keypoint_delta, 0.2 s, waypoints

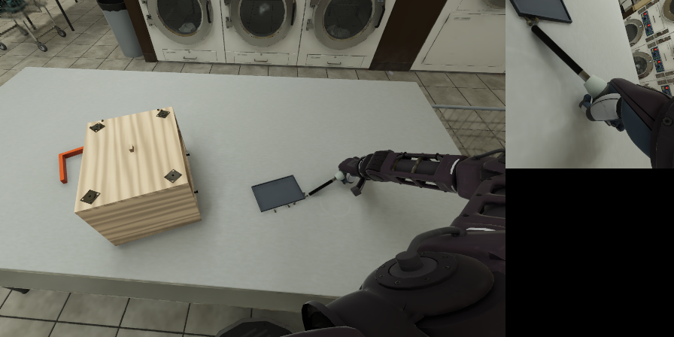R 312 639 458, 29 95 6, -50 10 86, 0, tips 30 53 86, 17 30 59, 5 29 59, -7 25 55, -18 25 54. Base. Head -26 51. Camera 648, 0 78 62, 100 0 0

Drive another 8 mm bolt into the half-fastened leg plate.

R496498498502500500502500500t499502499i501509487m499509491r499510490l500509486 B500500500 E501500
